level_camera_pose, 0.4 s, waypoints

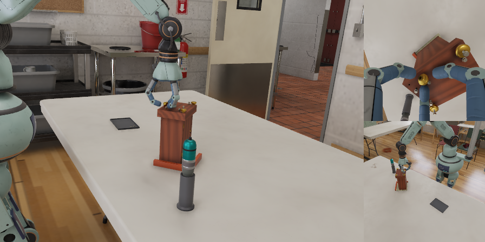R -35 298 1121, 0 100 0, 100 0 1, 32, tips 0 -24 133, 21 12 133, -20 12 133. Base. Camera 494, 2 29 96, 100 -6 0
R491574530500600500600500501032t500500500i500500500m500500500 B500500500

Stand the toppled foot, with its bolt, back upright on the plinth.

R498574532500600500600500501032m499500501
